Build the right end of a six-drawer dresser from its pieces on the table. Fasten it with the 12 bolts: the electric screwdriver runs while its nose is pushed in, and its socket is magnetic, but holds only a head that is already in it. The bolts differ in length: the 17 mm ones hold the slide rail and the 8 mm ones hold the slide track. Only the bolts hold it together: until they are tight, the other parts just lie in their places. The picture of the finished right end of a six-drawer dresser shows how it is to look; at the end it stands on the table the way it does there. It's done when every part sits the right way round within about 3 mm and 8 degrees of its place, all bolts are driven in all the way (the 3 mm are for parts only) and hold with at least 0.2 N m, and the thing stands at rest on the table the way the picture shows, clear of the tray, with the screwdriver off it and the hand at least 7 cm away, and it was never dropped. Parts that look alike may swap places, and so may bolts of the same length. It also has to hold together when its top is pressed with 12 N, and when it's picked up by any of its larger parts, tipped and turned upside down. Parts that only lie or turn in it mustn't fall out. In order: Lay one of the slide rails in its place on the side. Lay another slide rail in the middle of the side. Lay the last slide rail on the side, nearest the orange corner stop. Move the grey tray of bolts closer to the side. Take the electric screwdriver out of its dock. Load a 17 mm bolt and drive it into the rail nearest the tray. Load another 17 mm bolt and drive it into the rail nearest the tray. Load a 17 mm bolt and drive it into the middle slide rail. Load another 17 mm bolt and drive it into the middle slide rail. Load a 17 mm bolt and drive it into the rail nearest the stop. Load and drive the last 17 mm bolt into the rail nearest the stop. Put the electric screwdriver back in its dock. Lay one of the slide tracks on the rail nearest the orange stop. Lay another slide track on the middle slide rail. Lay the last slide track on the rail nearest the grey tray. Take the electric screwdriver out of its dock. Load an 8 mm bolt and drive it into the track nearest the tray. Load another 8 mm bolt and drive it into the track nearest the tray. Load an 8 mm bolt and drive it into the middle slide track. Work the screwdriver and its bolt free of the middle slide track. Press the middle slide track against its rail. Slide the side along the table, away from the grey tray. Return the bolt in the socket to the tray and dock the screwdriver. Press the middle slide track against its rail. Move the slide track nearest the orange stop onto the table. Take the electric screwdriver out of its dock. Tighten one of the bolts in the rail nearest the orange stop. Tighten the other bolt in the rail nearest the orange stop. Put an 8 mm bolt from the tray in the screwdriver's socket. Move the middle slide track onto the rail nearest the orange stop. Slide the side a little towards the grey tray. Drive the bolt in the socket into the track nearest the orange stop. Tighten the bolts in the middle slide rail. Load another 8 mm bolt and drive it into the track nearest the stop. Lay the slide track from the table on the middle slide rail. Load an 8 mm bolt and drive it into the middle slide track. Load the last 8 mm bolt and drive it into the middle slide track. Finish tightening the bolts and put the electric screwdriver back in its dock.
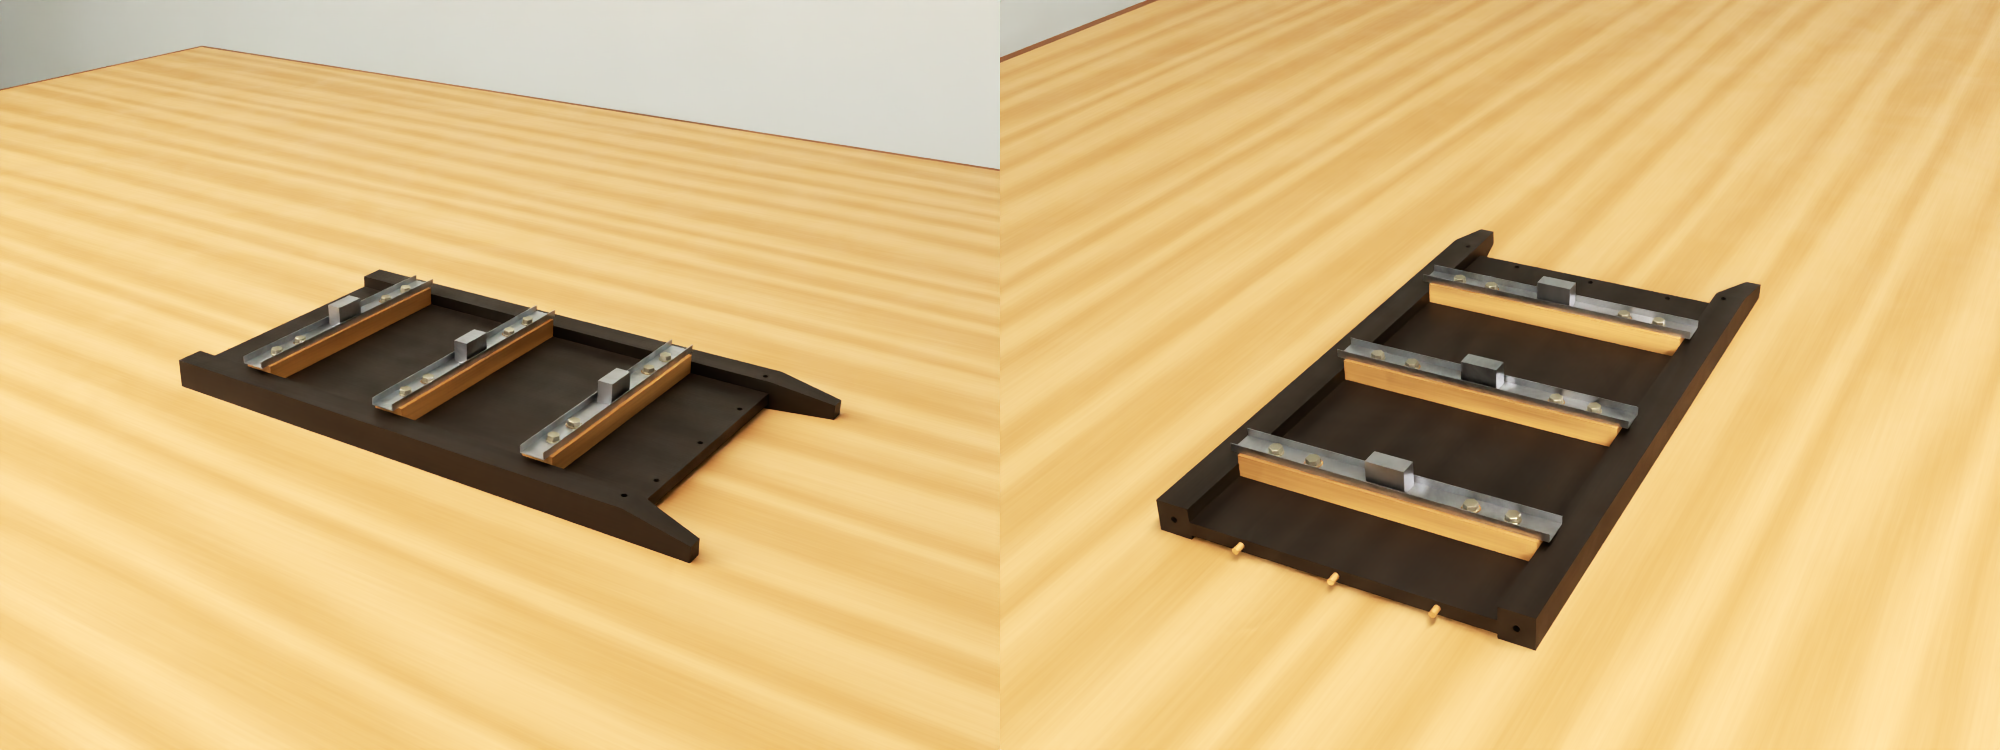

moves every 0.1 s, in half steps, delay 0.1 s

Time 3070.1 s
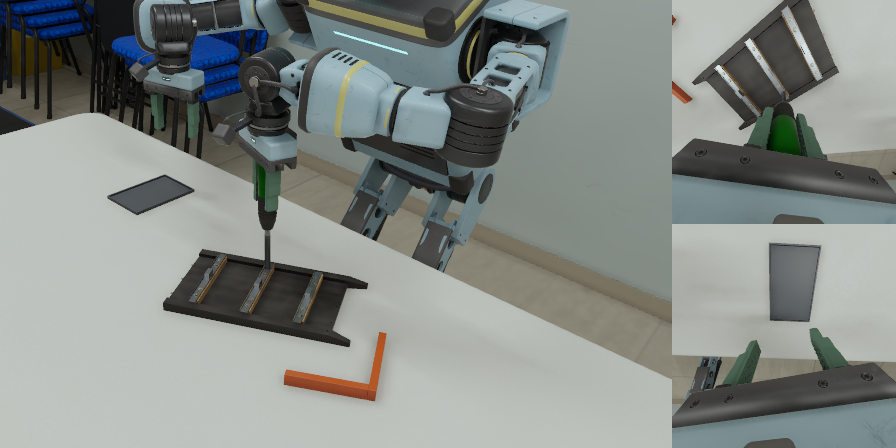C530 R426643581500600500408500540070e407607653 L478638503501600500448501585031e551589480

hold
hold
hold
hold
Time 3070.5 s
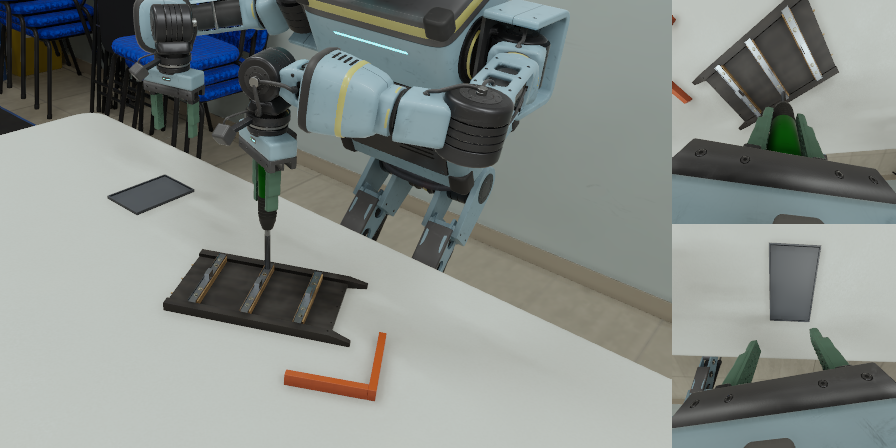C530 R426643581500600500408500540070e407607653 L478638503501600500448501585031e551589480

hold
hold
hold
hold
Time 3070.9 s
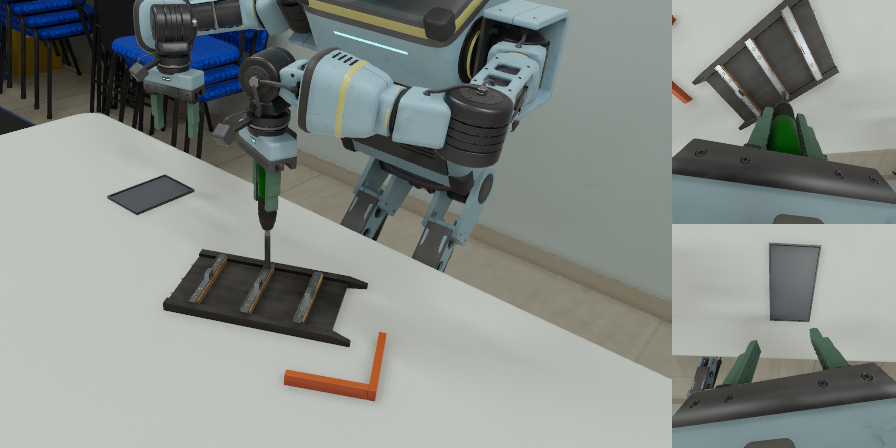C530 R426643581500600500408500540070e407607653 L478638503501600500448501585031e551589480

hold
hold
hold
hold
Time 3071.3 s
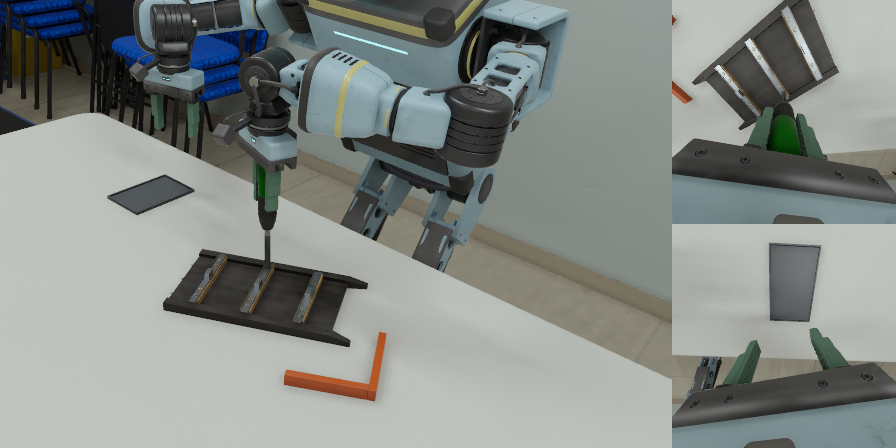C530 R426643581500600500408500540070e407607653 L478638503501600500448501585031e551589480

hold
hold
L498498501
L499498498503500500500
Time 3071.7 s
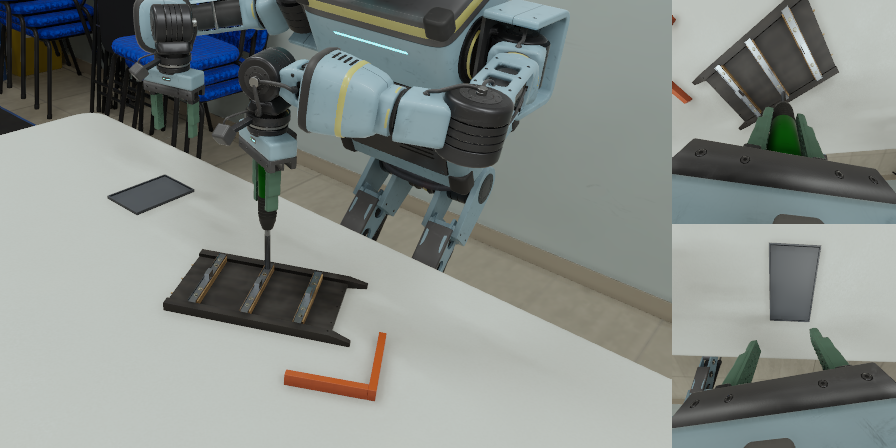C530 R426643581500600500408500540070e407607653 L478638503501600500448501585031e551589480

L497496490509500498500
L494498479516500498500
L494500472525500496500
L491504466529500495500
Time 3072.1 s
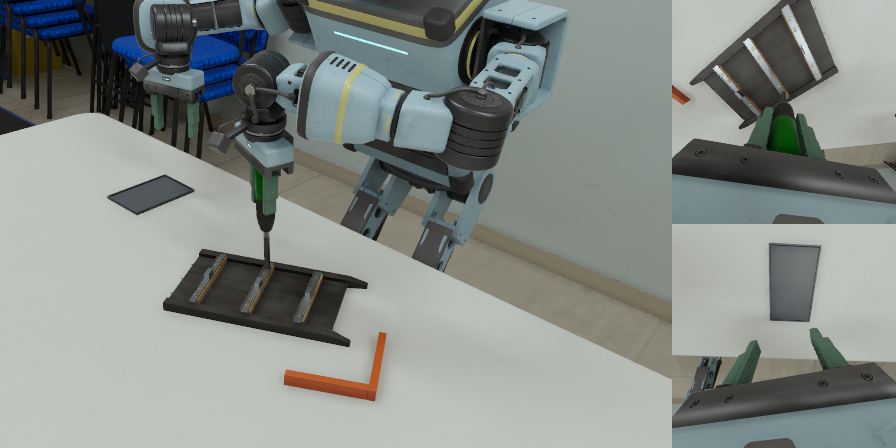C530 R426643581500600500408500540070e407607653 L477639500503600509448494585031e551590480

L491506466529500495500
L491508466529500495500
L491512466529500495500
L493512468528500496500
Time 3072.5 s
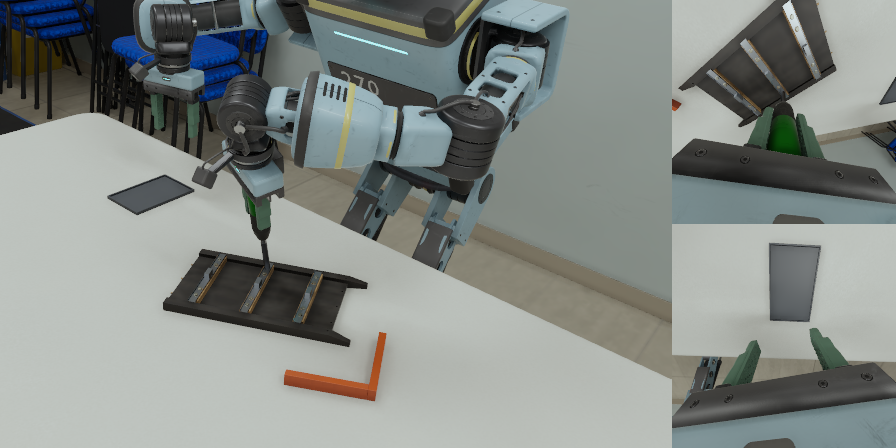C530 R426643581500600500408500540070e407607653 L476640493508594532447476581031e549594481

L493508475519500498500
L496502485512498499500
L499494496
L500488500e497488500
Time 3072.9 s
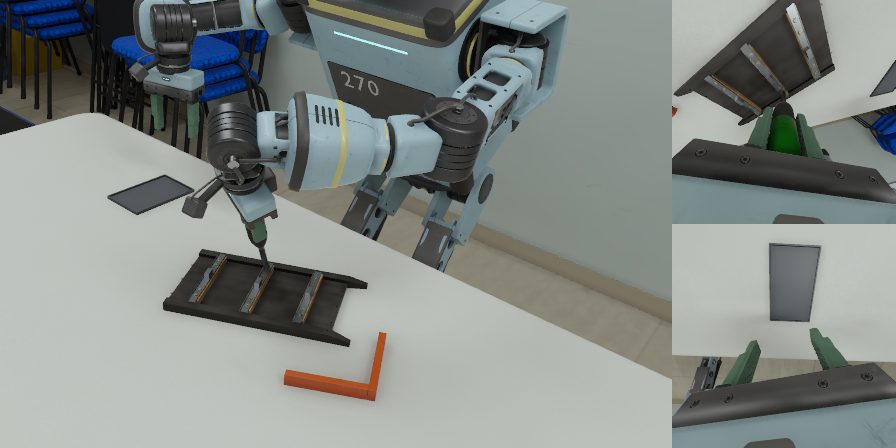C530 R426643581500600500408500540070e407607653 L475642488510589545446467577031e544596484

L500480503498500501500
L506474505496500501500
L525478506487500503500
L542476505478500504500
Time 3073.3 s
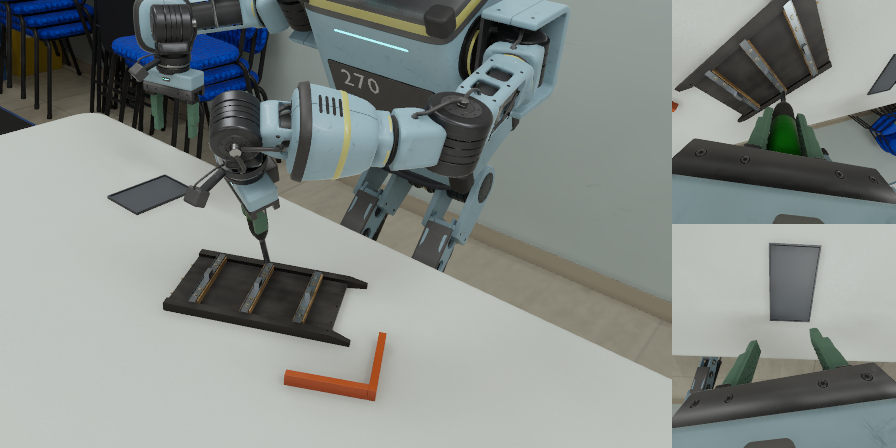C530 R426643581501600500408500540070e407606653 L476638489509590542446469578031e545594483

L559474507469500506500
L566468510461500508500e581466468
L574466514458500507500
L576470517458500507500
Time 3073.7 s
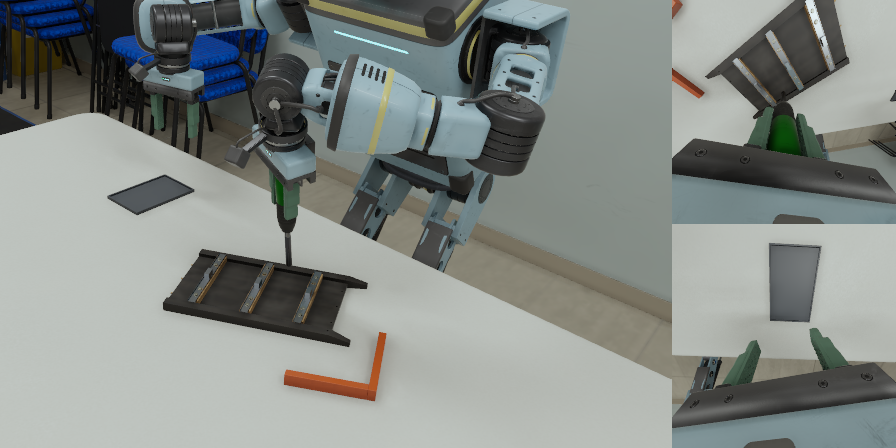C530 R426643581501600500408500540070e407607653 L488632491504598518447487584031e560589476

L551490514472500506500
L521520507487500503500
L504524502
hold
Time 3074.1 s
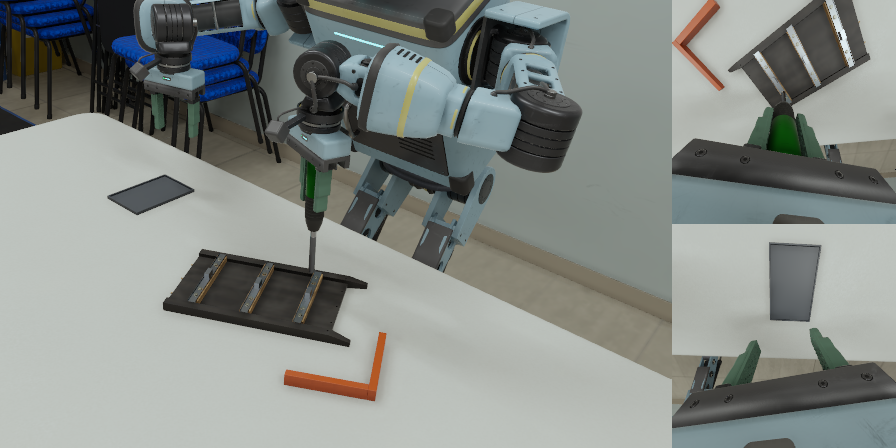C530 R426643581500600500408500540070e407607653 L497633493500600500447500585031e571586474

hold
hold
hold
hold
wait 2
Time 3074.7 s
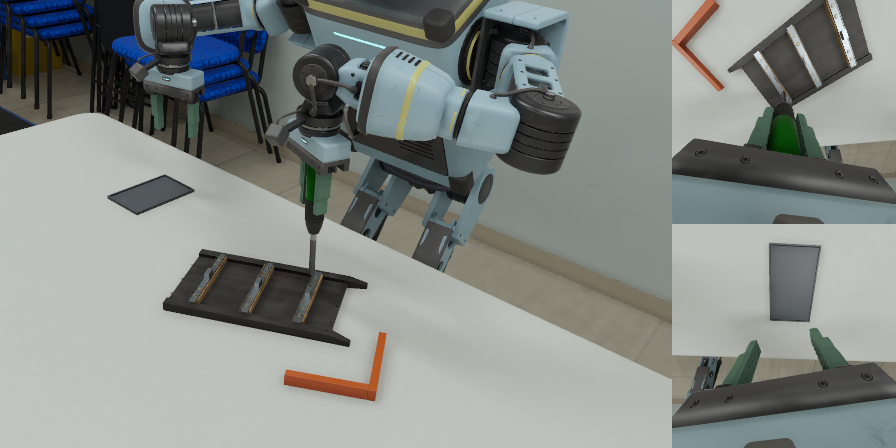C530 R426643581500600500408500540070e407607653 L497633493500600500447500585031e571587474

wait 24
L501500502
L505504504
L511510504
L508514504
L502516503
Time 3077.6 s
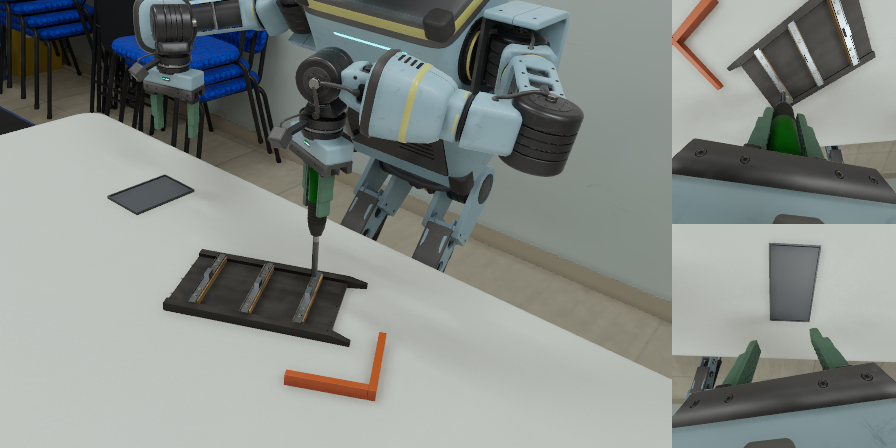C530 R426643581501600500408500540070e407607653 L499635494500600500447500585031e572587473

L498512501
L500506500
L500502500
L501500502
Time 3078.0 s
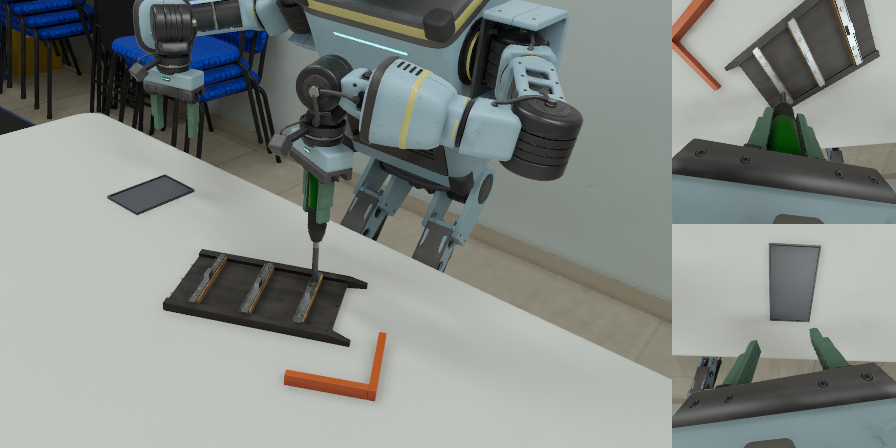C530 R426643581501600500408500540070e407607653 L499637494500600500447500585031e573589473

hold
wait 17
L498498501
L497500500
hold
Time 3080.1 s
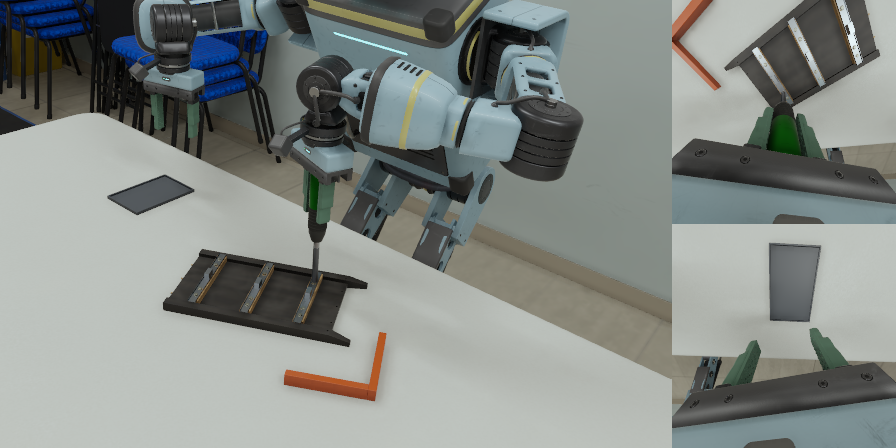C530 R426643581500600500408500540070e407607653 L499637494500600500447500585031e573589473

L500502500
hold
L500502500
L499500498
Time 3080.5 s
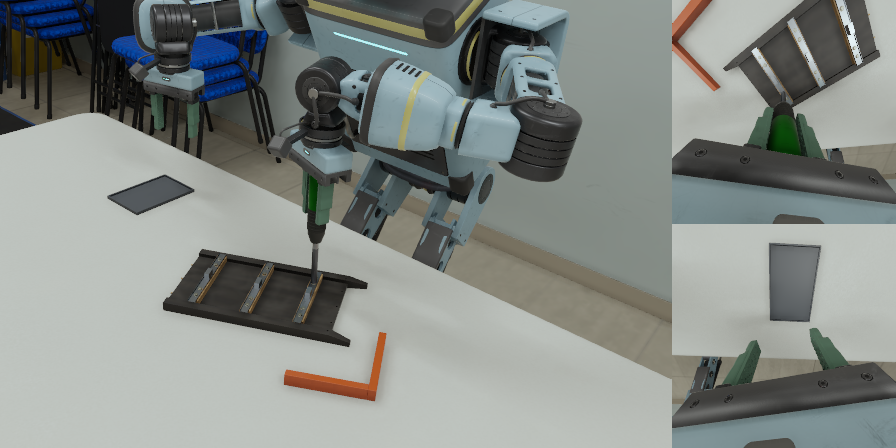C530 R426643581500600500408500540070e407607653 L498638494500600500447500585031e572589473

hold
hold
hold
hold
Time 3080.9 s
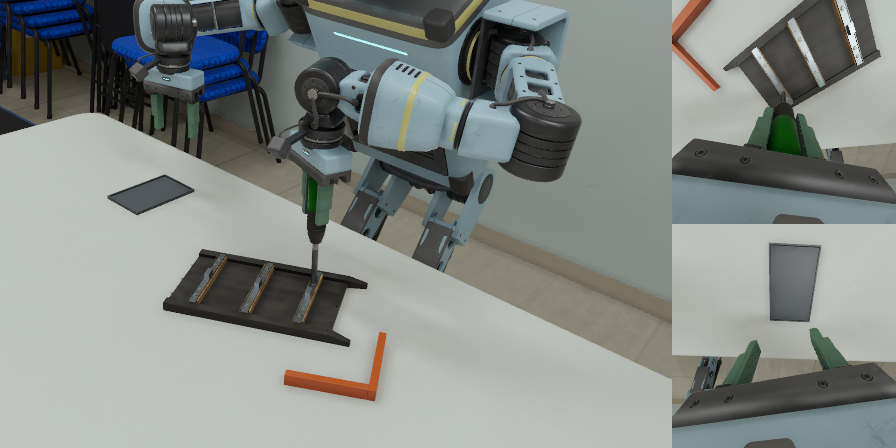C530 R426643581500600500408500540070e407607653 L498638494500600500447500585031e572589473

hold
hold
L500500500
L500502500
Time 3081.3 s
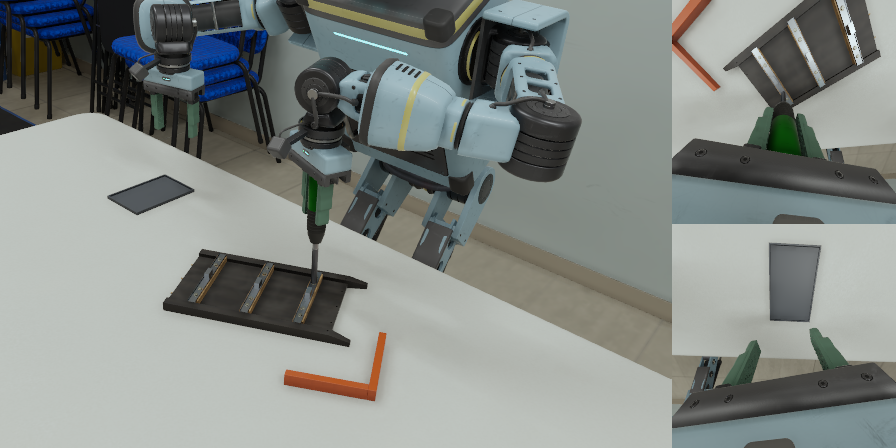C530 R426643581500600500408500540070e407607653 L498638494500600500447500585031e572589473

hold
L500504497
hold
hold
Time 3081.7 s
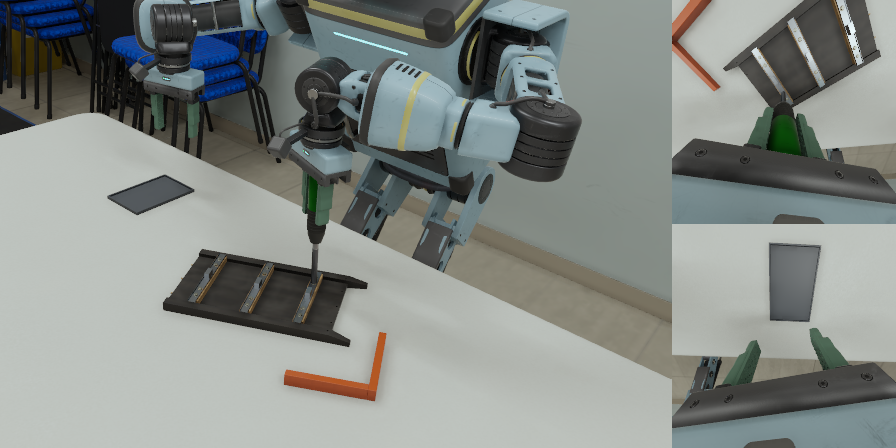C530 R426643581500600500408500540070e407607653 L498638494500600500448500585031e572589473

hold
hold
hold
hold
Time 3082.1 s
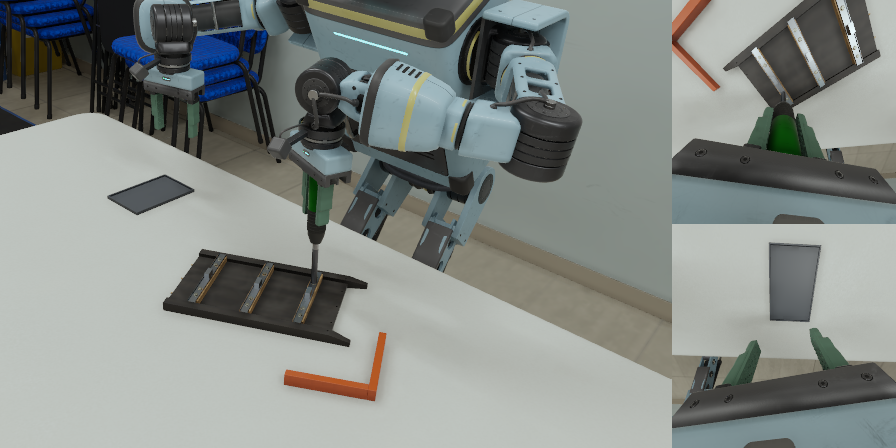C530 R426643581500600500408500540070e407607653 L498638494500600500448500585031e573589473

hold
hold
hold
hold
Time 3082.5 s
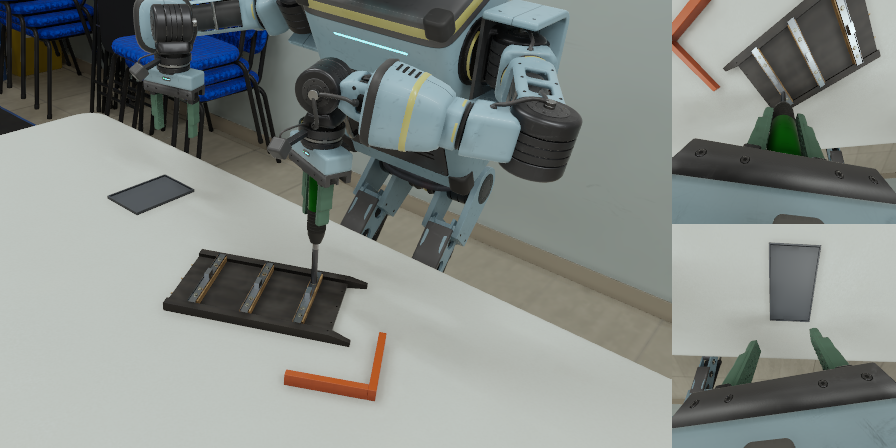C530 R426643581500600500408500540070e407607653 L498638494500600500448500585031e573589473

hold
hold
hold
hold
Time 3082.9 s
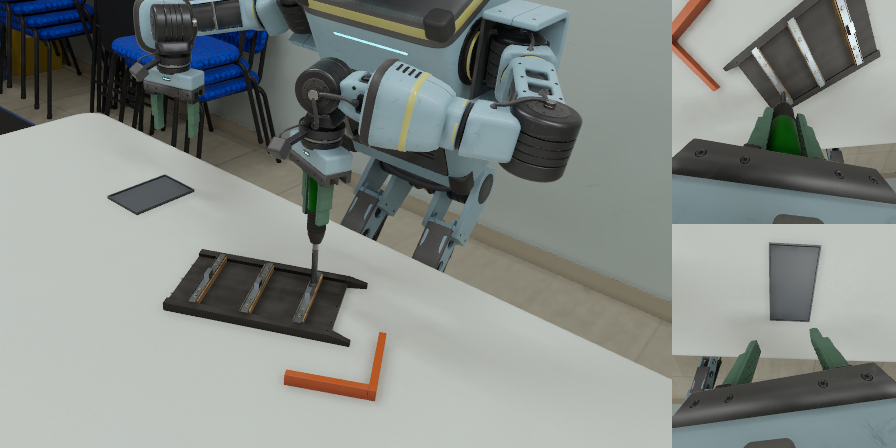C530 R426643581500600500408500540070e407607653 L498638494500600500448500585031e573589473

hold
hold
hold
hold
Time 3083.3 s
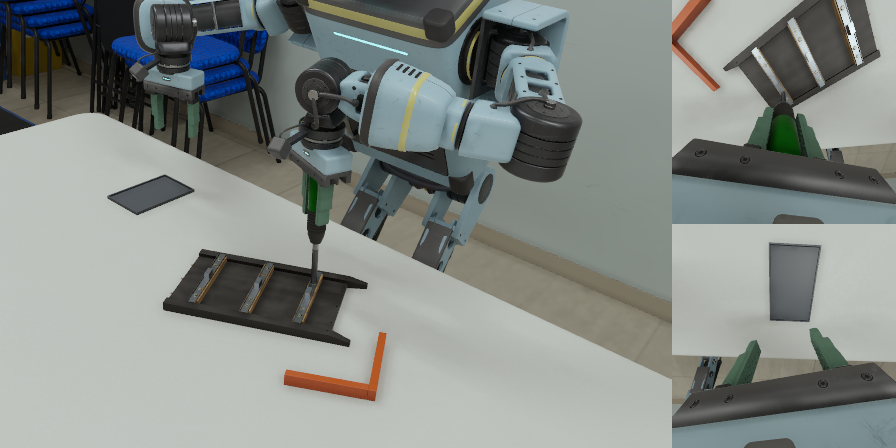C530 R426643581500600500408500540070e407607653 L498638494500600500448500585031e573589473

hold
hold
hold
L500504500
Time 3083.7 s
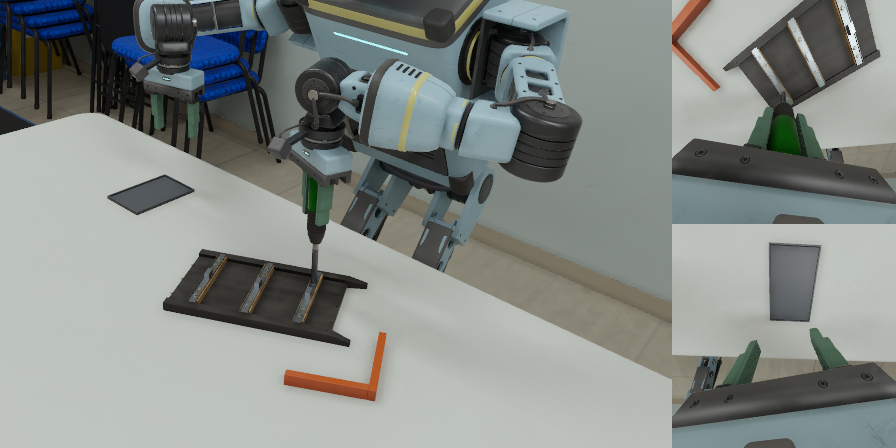C530 R426643581500600500408500540070e407607653 L498638494500600500448500585031e573589473

L500508500
L498510501
L498510501
L498510501
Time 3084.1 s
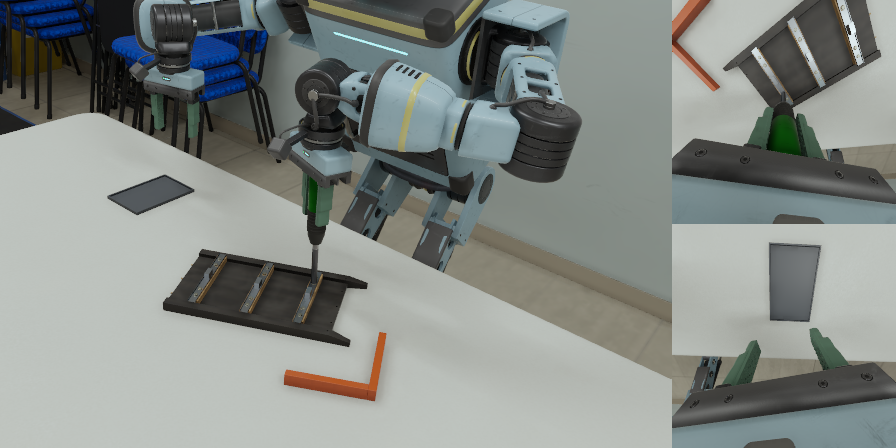C530 R426643581500600500408500540070e407607653 L498639494500600500447500585031e572590473

L498510501
L498510501
hold
hold
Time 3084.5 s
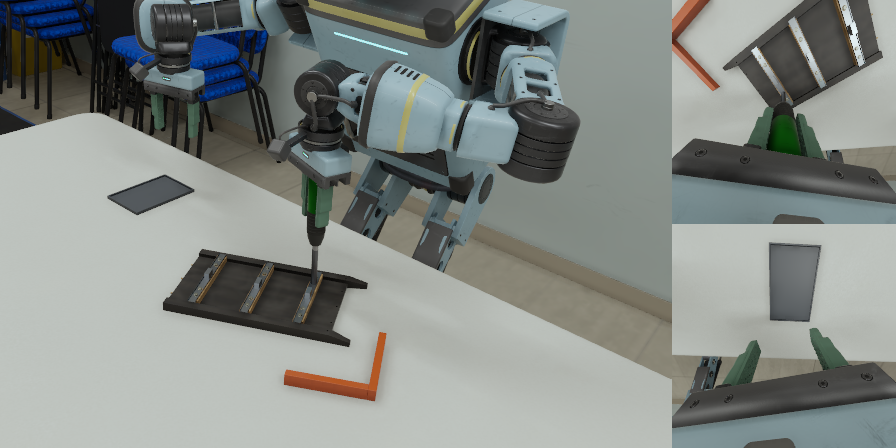C530 R426643581500600500408500540070e407607653 L498639494501600500447501585031e572590474

L500508500
hold
L500510500
hold
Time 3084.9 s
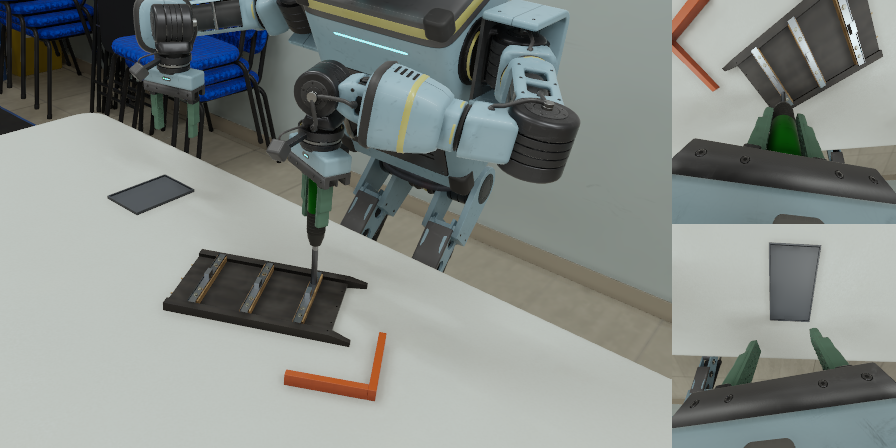C530 R426643581500600500408500540070e407607653 L498639494500600500447501585031e572590474

hold
hold
hold
hold
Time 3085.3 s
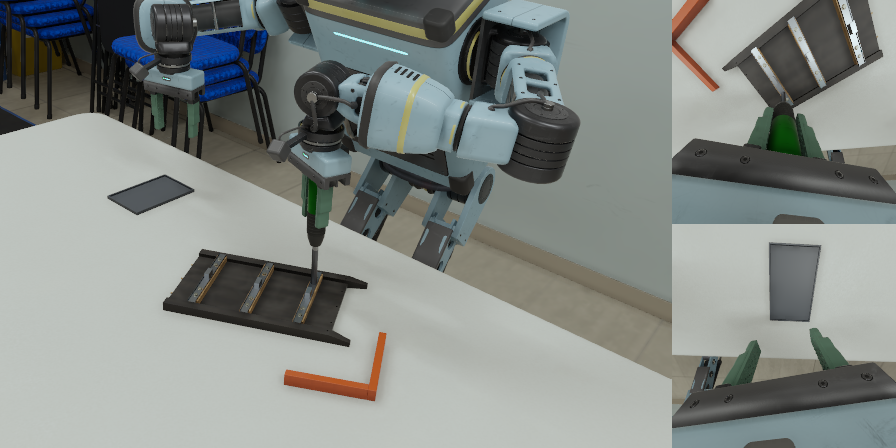C530 R426643581500600500408500540070e407607653 L498639494500600500447501585031e572590474

hold
L498506501
L498504501
L500502500
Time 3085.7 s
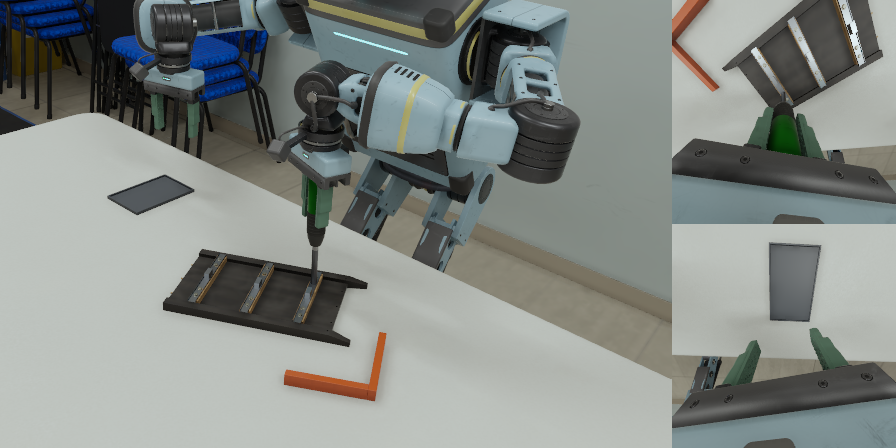C530 R426643581500600500408500540070e407607653 L498639494500600500447501585031e572590474

L499500498e503492500
L499500498
hold
L500502500
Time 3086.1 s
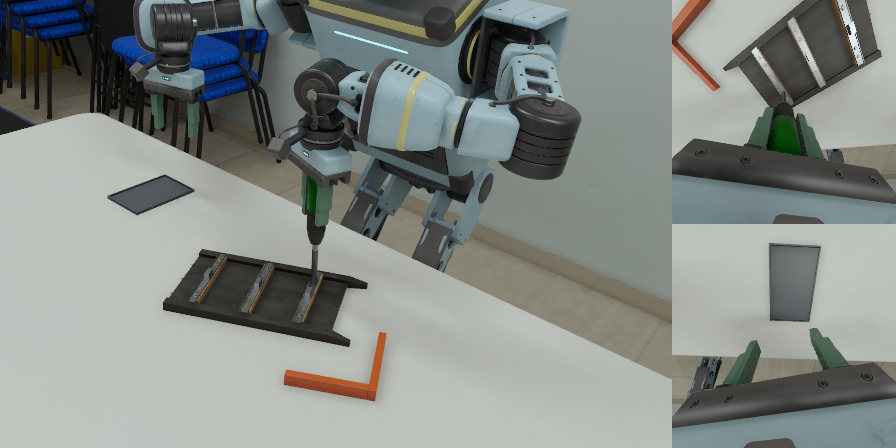C530 R426643581500600500408500540070e407607653 L498639494501600500447500585031e572589474

hold
hold
hold
hold
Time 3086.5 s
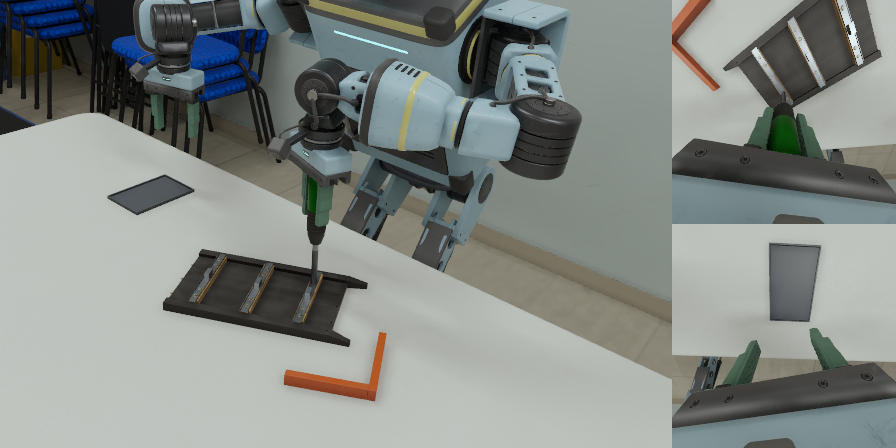C530 R426643581500600500408500540070e407607653 L498639494500600500447500585031e572589474

hold
hold
hold
hold
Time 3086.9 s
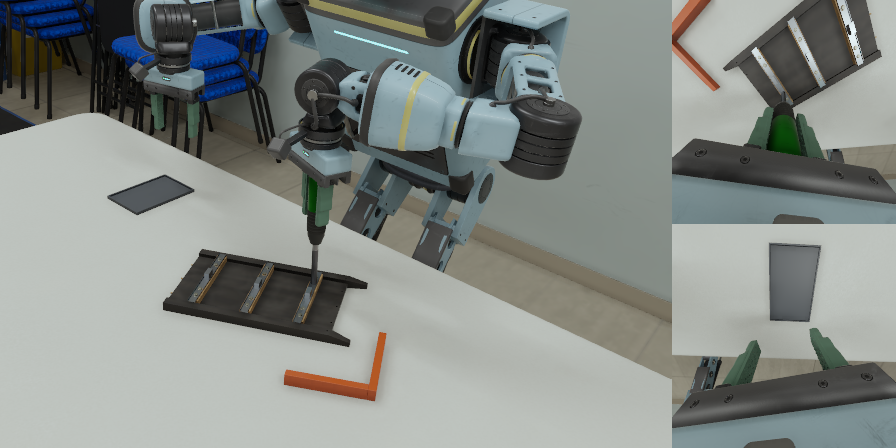C530 R426643581500600500408500540070e407607653 L498639494500600500447500585031e572589474

hold
hold
hold
hold
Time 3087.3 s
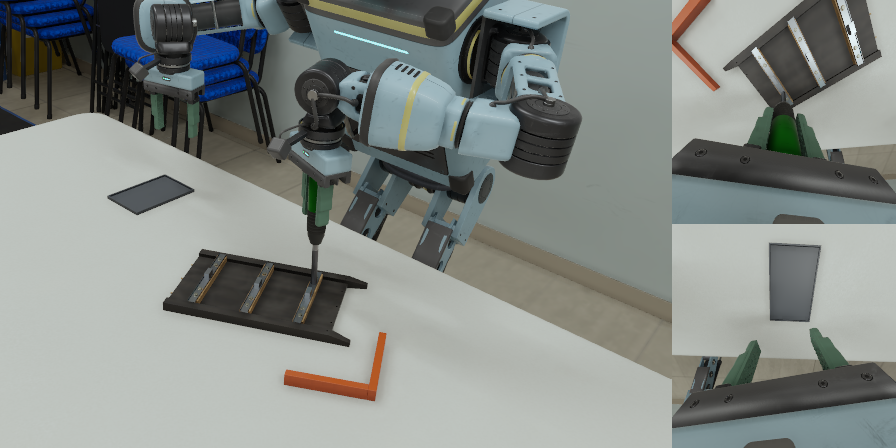C530 R426643581500600500408500540070e407607653 L498639494500600500447500585031e572589474

hold
hold
hold
hold
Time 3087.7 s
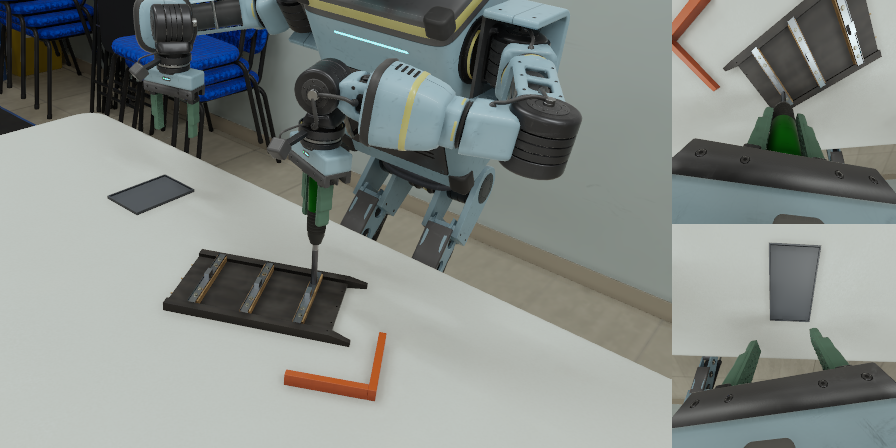C530 R426643581500600500408500540070e407607653 L498639494500600500447500585031e572589474

hold
hold
hold
hold
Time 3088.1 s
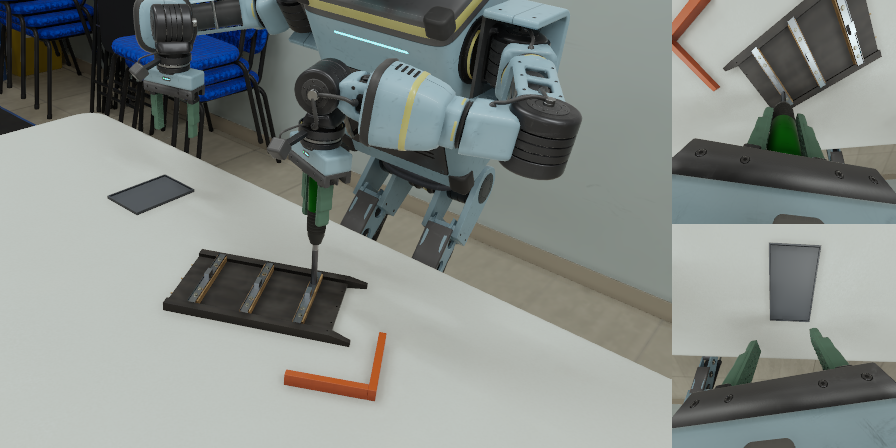C530 R426643581500600500408500540070e407607653 L498639494500600500447500585031e572589474

hold
hold
hold
hold
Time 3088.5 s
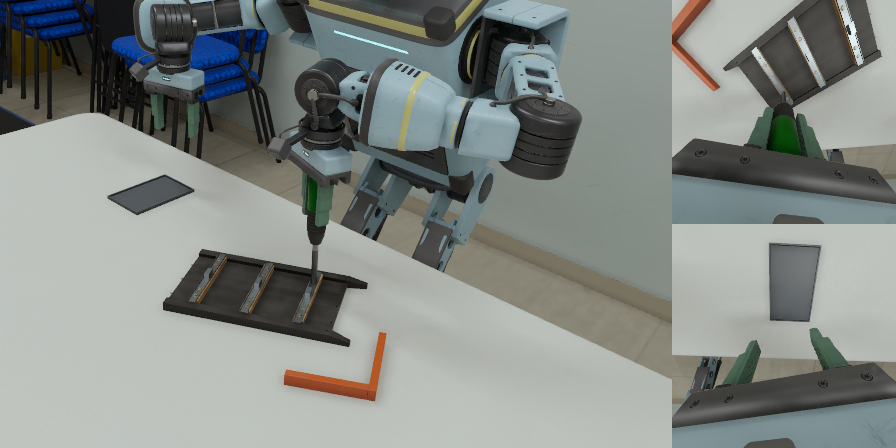C530 R426643581500600500408500540070e407607653 L498639494500600500447500585031e572589474

hold
hold
hold
hold
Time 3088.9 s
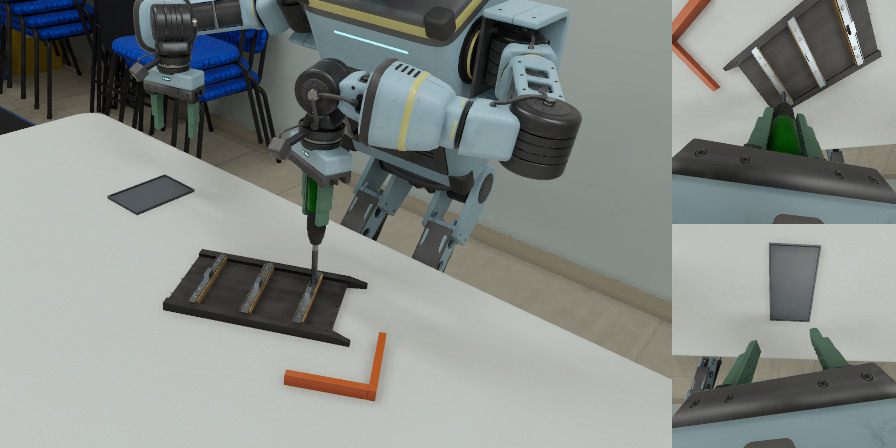C530 R426643581500600500408500540070e407607653 L498639494500600500447500585031e572589474

hold
hold
hold
hold
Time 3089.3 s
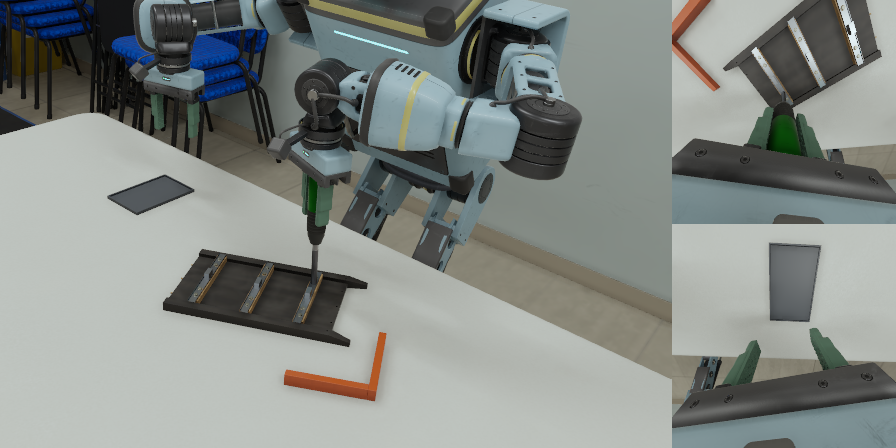C530 R426643581500600500408500540070e407607653 L498639494500600500447500585031e572589474

hold
hold
hold
hold
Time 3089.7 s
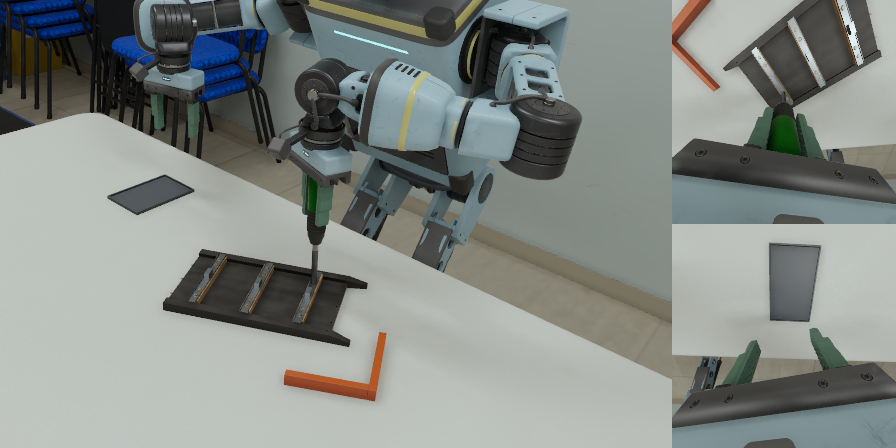C530 R426643581500600500408500540070e407607653 L498639494500600500447500585031e572589474

hold
hold
hold
hold
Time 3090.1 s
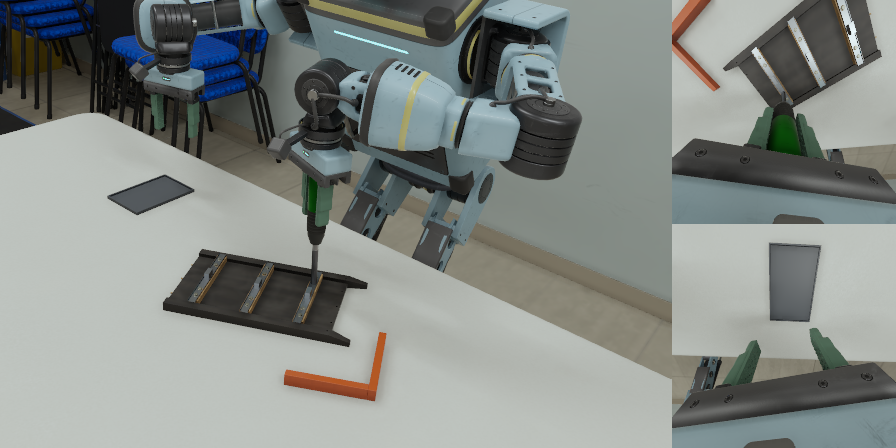C530 R426643581500600500408500540070e407607653 L498639494500600500447500585031e572589474

hold
hold
hold
hold
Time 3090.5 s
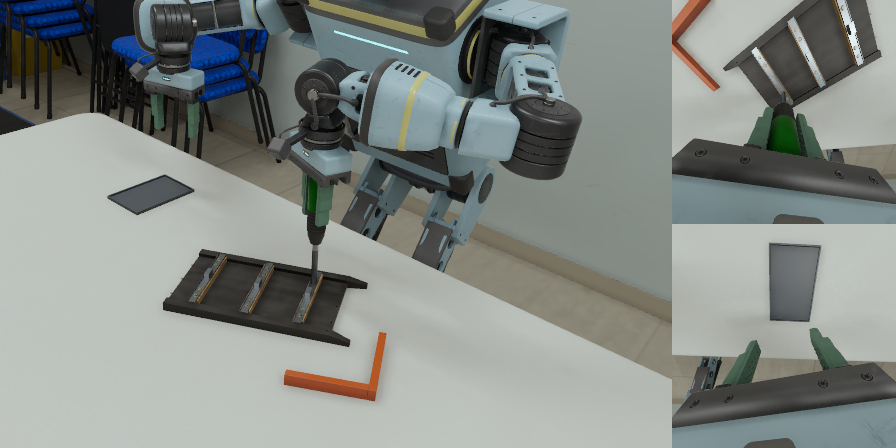C530 R426643581500600500408500540070e407607653 L498639494500600500447500585031e572589474

hold
hold
L500500500
hold
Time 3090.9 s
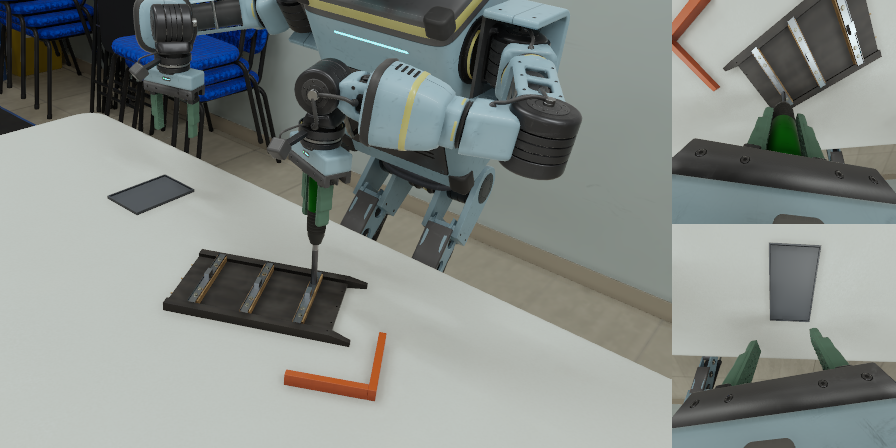C530 R426643581500600500408500540070e407607653 L498639494500600500447500585031e572589474

hold
hold
hold
hold
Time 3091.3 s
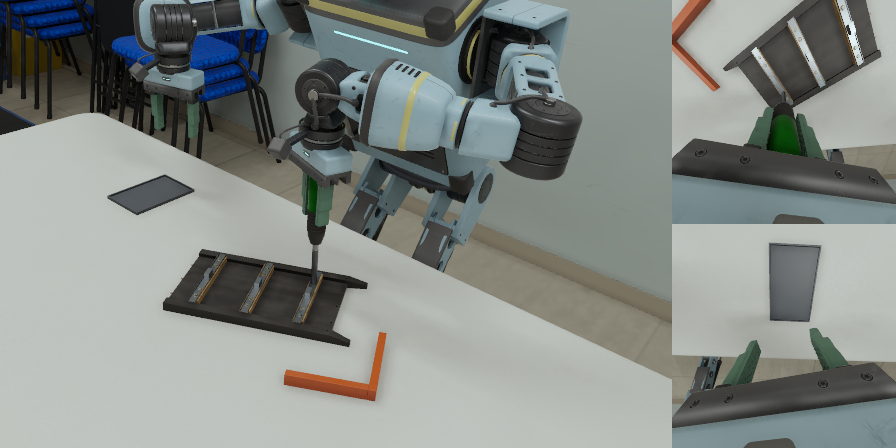C530 R426643581500600500408500540070e407607653 L498639494500600500447500585031e572589474

hold
hold
hold
hold
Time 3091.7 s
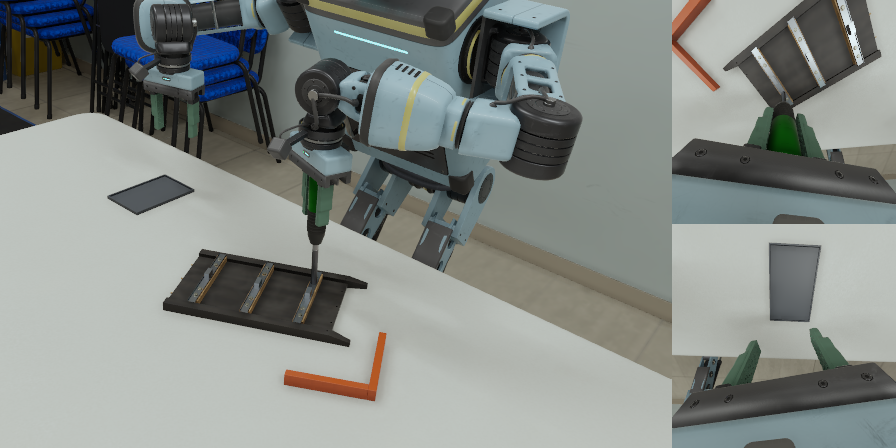C530 R426643581500600500408500540070e407607653 L498639494500600500447500585031e572589474

hold
hold
hold
hold
